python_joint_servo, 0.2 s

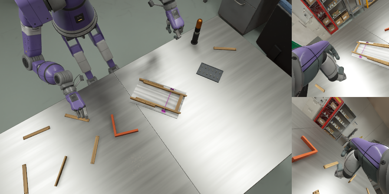R joints 24 30 -12 118 -3 -53 28, 535 -247 130, 46 -13 -88, 89 3 46, 16, tips 17 25 107, 17 69 108, 6 43 74, -10 40 66. L joints 50 63 -4 120 59 -91 28, 472 340 298, 0 0 -100, -100 0 0, 16, tips 17 -25 107, 17 -68 108, 6 -43 74, -10 -40 66. Torso joints 452. Base. Camera 1043 -176 1100, -39 23 -89, 55 83 -3
right.servo_j([0.426, 0.520, -0.207, 2.057, -0.051, -0.921, 0.491])
right.gripper.move(0.016)
right.move_thumb(0.017, 0.025, 0.107)
right.move_index(0.017, 0.069, 0.108)
right.move_middle(0.006, 0.043, 0.074)
right.move_ring(-0.010, 0.040, 0.066)
left.servo_j([0.871, 1.091, -0.064, 2.094, 1.033, -1.590, 0.488])
left.gripper.move(0.016)
left.move_thumb(0.017, -0.025, 0.107)
left.move_index(0.017, -0.068, 0.108)
left.move_middle(0.006, -0.043, 0.074)
left.move_ring(-0.010, -0.040, 0.066)
torso.move(0.452)
base.move(0.000, 0.000, 0.000)

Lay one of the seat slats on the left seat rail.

right.servo_j([0.395, 0.407, -0.128, 2.058, -0.059, -1.066, 0.607])
right.move_index(0.017, 0.068, 0.108)
left.servo_j([0.872, 1.091, -0.065, 2.094, 1.032, -1.590, 0.489])
left.move_index(0.017, -0.068, 0.107)
left.move_middle(0.006, -0.044, 0.075)
